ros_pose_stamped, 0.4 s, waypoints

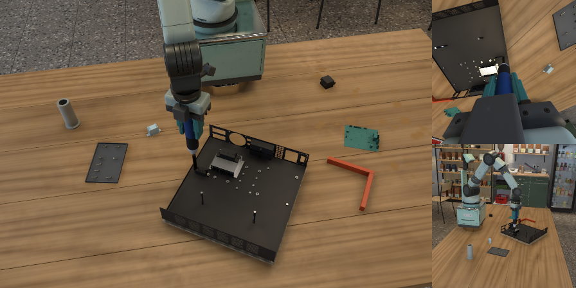R 414 -144 198, -2 1 -100, -53 -85 0, 32. Camera 1050 -164 892, -64 8 -76, 15 99 -2
pose: {position: {x: 0.4139, y: -0.1443, z: 0.1983}, orientation: {x: -0.960, y: 0.278, z: 0.010, w: 0.000}}
gripper: {position: 0.0324}

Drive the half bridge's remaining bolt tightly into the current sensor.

pose: {position: {x: 0.4120, y: -0.1440, z: 0.1983}, orientation: {x: -0.962, y: 0.274, z: 0.006, w: 0.001}}
gripper: {position: 0.0224}
